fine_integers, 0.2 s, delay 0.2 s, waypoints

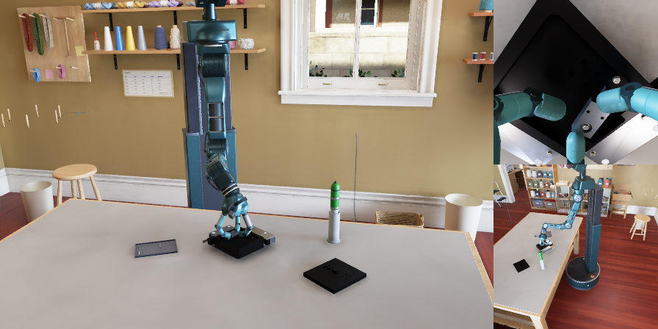R 504 -31 807, 0 1 -100, -77 -64 -1, 37, tips 0 -19 134, 26 15 137, -26 15 138. Base. Camera 1959 -369 1548, -92 24 -30, 26 96 -3
50377,-3150,80684,-28314,13357,38,3672,0,-1930,13441,2623,1514,13737,-2632,1520,13768,0,0,0

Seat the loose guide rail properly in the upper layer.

50388,-3414,80718,-27320,15374,6,2184,0,-1922,13438,1631,919,13244,-1635,922,13272,-1,0,4
